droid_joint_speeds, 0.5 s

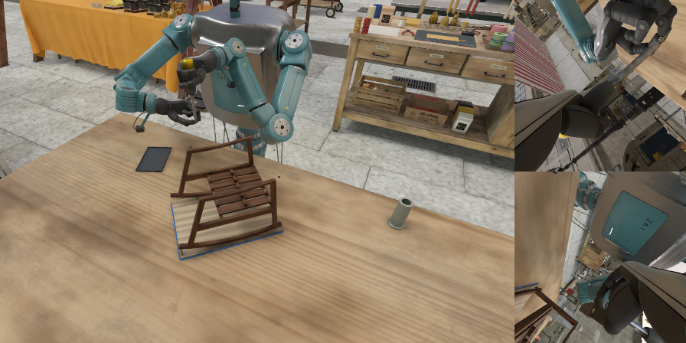R joints 72 23 -60 86 133 -74 -156, 458 57 201, 11 96 -25, -99 10 -4, 0, tips 19 40 106, 20 53 107, 6 45 65. L joints 59 11 -49 142 -16 -95 -48, 510 81 360, 91 42 -2, -42 91 -3, 0, tips 35 -63 103, 20 -36 69, 5 -36 68. Torso joints 218. Base. Camera 1086 590 678, -68 -34 -65, -46 89 1

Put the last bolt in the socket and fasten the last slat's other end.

[0.03, -0.06, 0.01, -0.11, 0.04, -0.14, -0.08, 1.00, 0.000, 0.000, 0.000, 0.000, 0.000, 0.000, 0.000, 0.000, 0.000, 0.00, 0.00, 0.00, 0.00, 0.00, 0.00, 0.00, 1.00, 0.000, 0.000, 0.000, 0.000, 0.000, 0.000, 0.000, 0.000, 0.000, 0.000, 0.000, 0.000, 0.000]
